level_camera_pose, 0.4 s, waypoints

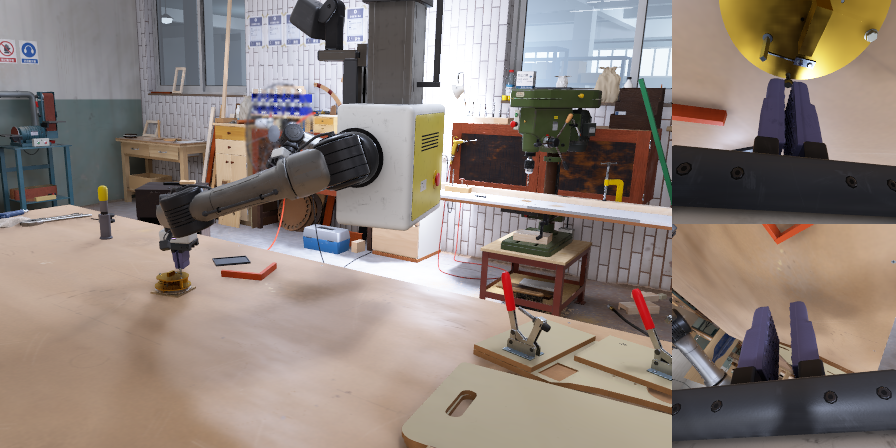R -178 292 1917, -17 80 -57, 62 54 57, 14. L -438 488 1630, 6 99 12, -96 2 28, 5. Base. Camera 557, 0 22 98, 100 -1 0
R455573729483580443562554557014 L390622658506599512404502528005 B500500500

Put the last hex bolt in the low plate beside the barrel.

L390622657506599512404502528006
